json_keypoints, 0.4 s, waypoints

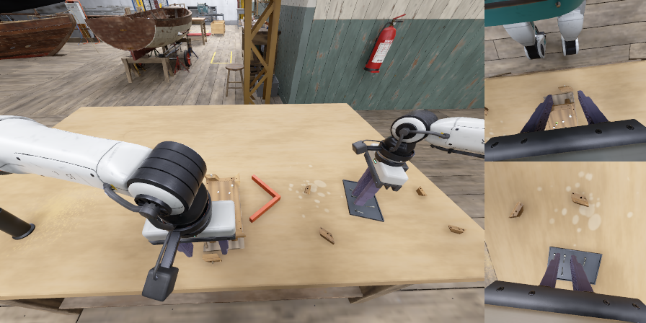R 464 -384 799, 0 0 -100, 96 -29 0, 26. L 300 69 863, 9 0 -100, -3 100 0, 64. Base. Camera 153 -3 1258, 73 -2 -68, -3 -100 0
{"right": {"points": [463.9, -383.6, 919.3, 441.8, -377.1, 799.3, 486.0, -390.3, 799.3]}, "left": {"points": [289.3, 68.7, 982.2, 298.9, 110.8, 862.6, 301.6, 26.9, 862.8]}, "base": [0.0, 0.0, 0.000]}

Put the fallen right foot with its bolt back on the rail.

{"right": {"points": [464.0, -383.6, 919.2, 441.9, -377.0, 799.2, 486.0, -390.2, 799.2]}, "left": {"points": [294.1, 68.3, 926.4, 304.0, 110.5, 806.9, 305.6, 26.6, 806.9]}}
